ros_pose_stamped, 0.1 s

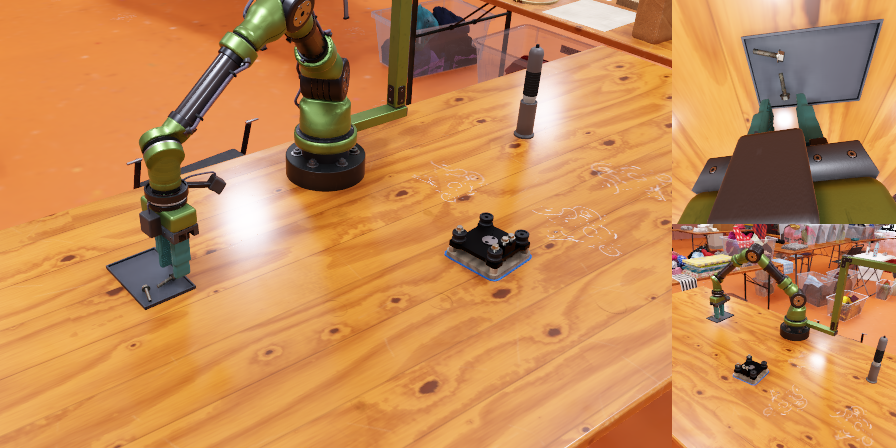R 171 -436 38, 0 -1 -100, -99 -13 1, 33. Camera 1199 -852 815, -68 50 -54, 59 81 1
pose: {position: {x: 0.1707, y: -0.4355, z: 0.0377}, orientation: {x: 0.752, y: -0.659, z: 0.002, w: 0.006}}
gripper: {position: 0.0326}

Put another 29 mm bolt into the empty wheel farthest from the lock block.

pose: {position: {x: 0.1695, y: -0.4352, z: 0.0356}, orientation: {x: 0.752, y: -0.660, z: 0.003, w: 0.006}}
